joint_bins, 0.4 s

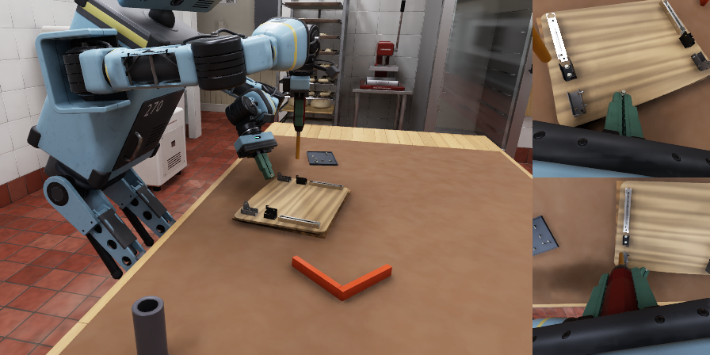R joints 126 15 -84 87 97 -92 66, 518 -9 202, -1 10 -100, 11 -99 -10, 30. L joints 93 22 -88 122 28 -73 60, 446 -48 48, 51 -44 -74, -65 -76 0, 2. Torso joints 362. Base. Camera 662 -1072 426, -20 92 -35, 98 22 2

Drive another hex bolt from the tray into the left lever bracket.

118 151 152 149 144 139 84 1 141 165 137 150 163 158 90 0 128 128 128 128
